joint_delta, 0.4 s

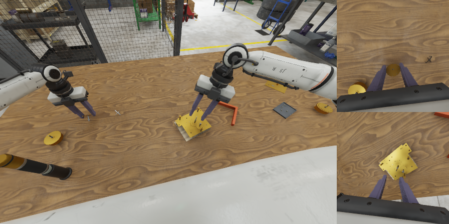R joints 72 58 -75 111 -84 84 81, 400 -202 129, -10 28 -95, -52 -83 -19, 45. L joints 76 40 -86 62 83 -80 -154, 575 334 46, 1 0 -100, 6 -100 0, 47. Torso joints 352. Base. Head -12 54. Camera 142 -15 551, 58 -12 -81, -21 -98 0

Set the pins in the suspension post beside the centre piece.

R389509572364757382253499 L478649516714503509589490 T502 B500500500
